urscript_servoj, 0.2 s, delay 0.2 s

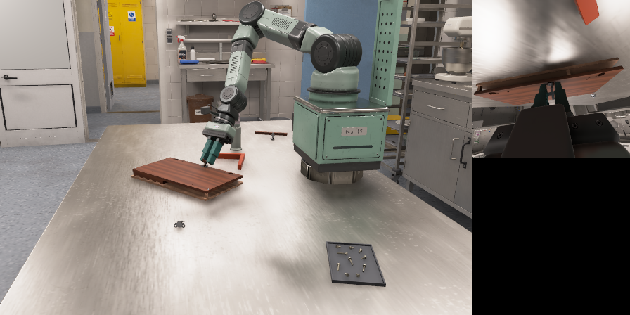R joints 62 70 41 131 3 -16 89, 395 -62 49, 44 42 -80, -68 73 0, 17. Camera 513 1210 443, -16 -94 -29, -99 16 0
servoj([1.0795, 1.2159, 0.7193, 2.2846, 0.0546, -0.2736, 1.5483])
rq_move(209)

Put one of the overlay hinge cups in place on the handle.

servoj([1.2335, 1.3538, 0.7765, 2.2799, -0.0714, -0.2608, 1.4944])
rq_move(228)
